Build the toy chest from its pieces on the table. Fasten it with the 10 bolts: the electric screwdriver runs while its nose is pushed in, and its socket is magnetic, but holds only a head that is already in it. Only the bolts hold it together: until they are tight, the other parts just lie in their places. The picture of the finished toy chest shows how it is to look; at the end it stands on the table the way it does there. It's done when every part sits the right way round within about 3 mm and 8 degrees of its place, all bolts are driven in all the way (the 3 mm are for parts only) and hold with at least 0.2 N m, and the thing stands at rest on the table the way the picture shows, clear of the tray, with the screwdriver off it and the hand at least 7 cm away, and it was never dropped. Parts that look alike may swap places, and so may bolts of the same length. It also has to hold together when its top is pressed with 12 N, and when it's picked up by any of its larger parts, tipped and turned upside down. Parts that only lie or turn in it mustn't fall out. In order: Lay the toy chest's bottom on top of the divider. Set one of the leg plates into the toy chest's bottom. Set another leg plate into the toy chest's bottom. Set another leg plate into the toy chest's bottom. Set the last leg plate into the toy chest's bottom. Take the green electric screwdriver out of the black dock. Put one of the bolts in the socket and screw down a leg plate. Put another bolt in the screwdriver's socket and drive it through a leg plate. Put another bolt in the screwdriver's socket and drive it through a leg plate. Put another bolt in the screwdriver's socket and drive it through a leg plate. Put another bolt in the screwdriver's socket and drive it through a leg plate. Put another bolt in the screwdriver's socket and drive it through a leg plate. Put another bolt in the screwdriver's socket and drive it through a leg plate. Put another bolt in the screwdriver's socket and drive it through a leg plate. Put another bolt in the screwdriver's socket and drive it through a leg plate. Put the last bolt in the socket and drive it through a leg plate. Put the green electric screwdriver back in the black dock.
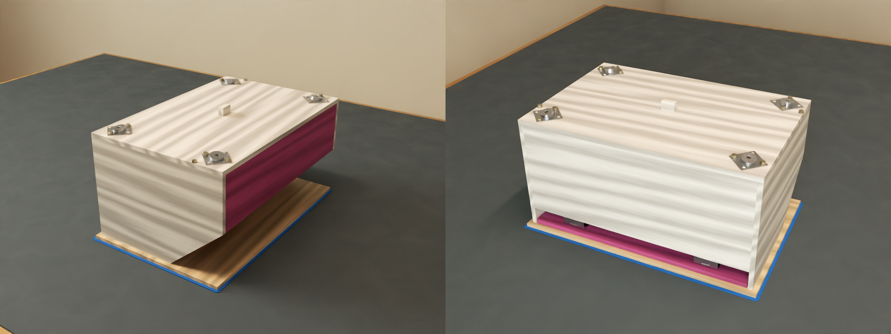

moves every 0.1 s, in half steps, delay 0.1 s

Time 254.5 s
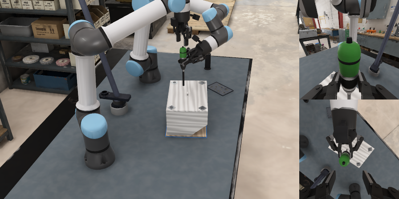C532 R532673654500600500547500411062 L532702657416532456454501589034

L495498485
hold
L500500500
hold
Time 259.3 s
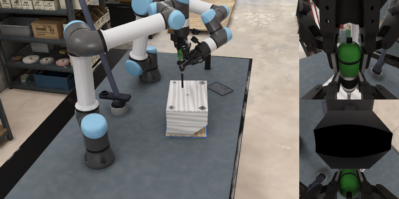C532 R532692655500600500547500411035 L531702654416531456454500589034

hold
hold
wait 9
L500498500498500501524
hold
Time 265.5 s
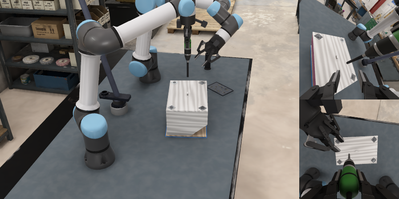C532 R542681669500600500470500405035 L560711677432563463427436524040

R525494535500556500500 L551534558561452498495
R519502526500540500500 L552536560558448497500
R513506518500526500500 L549536559556446496496
R509508509500514500500 L545538559553444495500
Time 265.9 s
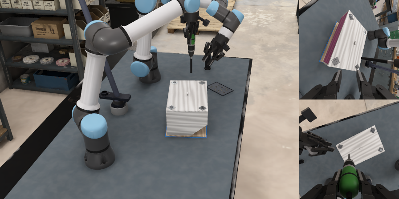C532 R546681675500600500441500419035 L571719689445578470429437468032

R504504503 L543540559552440493495
L545542559549438492500
R500498500 L544542557545438492495
L543542555541436490500
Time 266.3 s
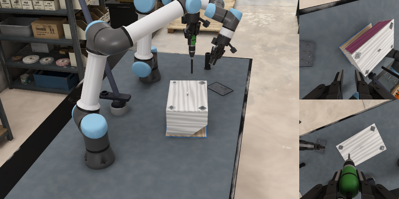C532 R547682675500600500439500421035 L581728702460589478453460421024

L543544555541432488496
L541542556537432485500
L540542558533432485495
L541544556529430482500
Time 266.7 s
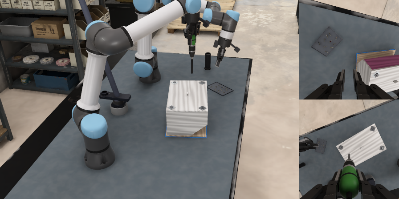C532 R547682675500600500439500421035 L590737714477596487498486401016

L541550554526430481495
L537550551524432480500
L534552548518440481500
L530554546514452483500
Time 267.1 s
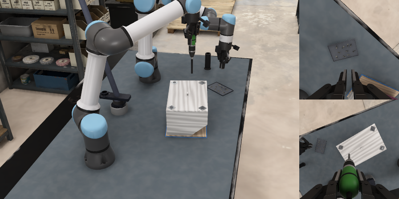C532 R547682675500600500439500420035 L599747726494600496545499411011

L525554539510468489500
L520548528506482493500
L513536518502492495503
L504522509501498497503
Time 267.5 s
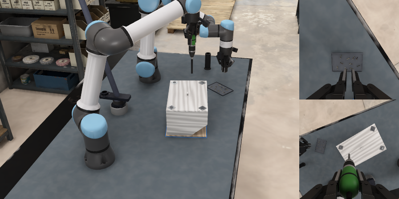C532 R547682675500600500439500420035 L603757732500600500560500420012

L502512504
L500506500502500499496
hold
L500500500500500500500
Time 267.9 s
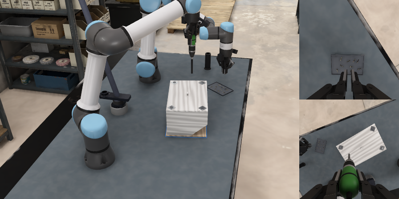C532 R547682675500600500439500420035 L603759733500600501560500420010

hold
hold
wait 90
L497502499500494500500
L496506500500486500500
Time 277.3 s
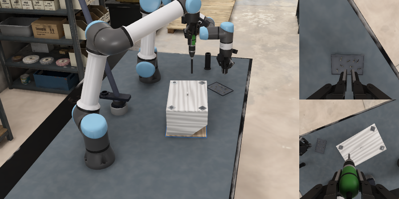C532 R547682675500600500439500420035 L603759733500600501561500421010

L493512499500472500500
L493516499502458499500
L493518499501444497500
L493520499501436497500
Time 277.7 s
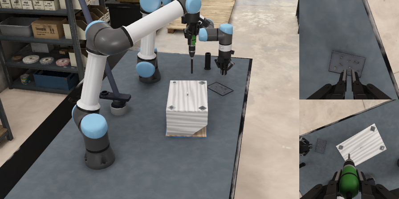C532 R547682675500600500439500420035 L602762733501600501582500442010

L491522500500430500500
L493520499500428500500
L494520501501426497500
L494522501501426497500
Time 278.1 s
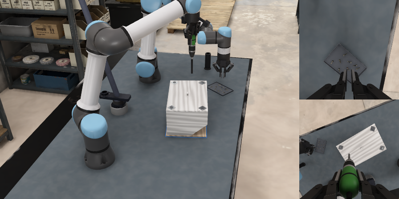C532 R547682675500600500439500420035 L600767732501600502600499493010

L496522500501428497500
L497522499501428497500
L497522499501426497500
L498522501501426497500
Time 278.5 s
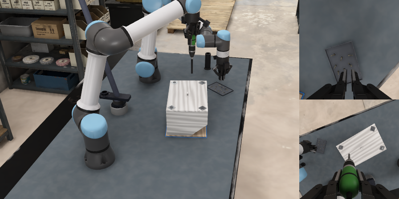C532 R547682675500600500439500420035 L599771732502600503589497546010

L498522501501428497500
L498522501500432496500
L498520501498444496500
L497518499499456498500
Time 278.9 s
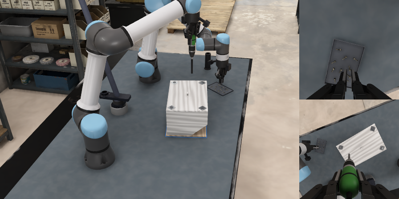C532 R547682675500600500439500420035 L599776732502600504556496583010

L498514501500470500500
L500510500502484499500
L500506500501492497500
L500502500
